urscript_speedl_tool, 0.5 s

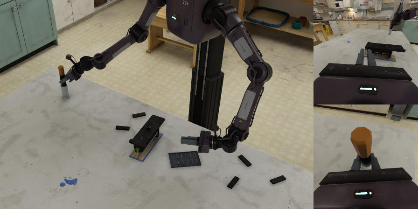R -534 1208 1801, -75 65 15, 20 0 98, 28. L 138 1164 1250, -97 10 20, 21 10 97, 10. Base. Camera 1332, 1 61 79, 100 -1 0

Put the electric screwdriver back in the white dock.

speedl(in_tool([-0.006, 0.001, 0.004, 0.00, 0.00, 0.00]), a=5) # right
rq_move(112) # right
speedl(in_tool([0.000, 0.000, -0.001, 0.00, 0.00, 0.00]), a=5) # left
rq_move(232) # left
set_base([0.000, 0.000, 0.000])
